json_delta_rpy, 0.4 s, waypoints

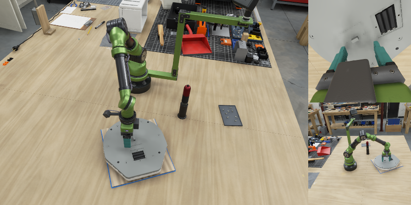R 444 68 72, 0 -1 -100, 99 16 0, 74. Camera 1027 251 896, -71 -10 -70, -18 98 5

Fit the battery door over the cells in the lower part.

{"arm": {"position": {"x": -5.1, "y": 8.3, "z": 4.6}, "rotation": {"roll": 0.6, "pitch": 0.0, "yaw": -28.2}, "grip": 0.74}}
